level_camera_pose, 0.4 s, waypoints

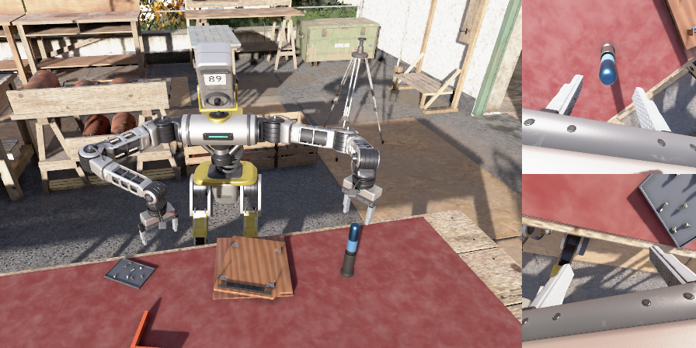R -369 918 1035, -9 99 12, -79 0 -62, 110. L 311 743 934, 0 100 1, -68 -1 73, 72. Base. Camera 1005, 0 53 85, 100 0 0
R408730509491599512421500438110 L578686484500600501432499573072 B500500500

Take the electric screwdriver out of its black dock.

L578709483500600501432499573072
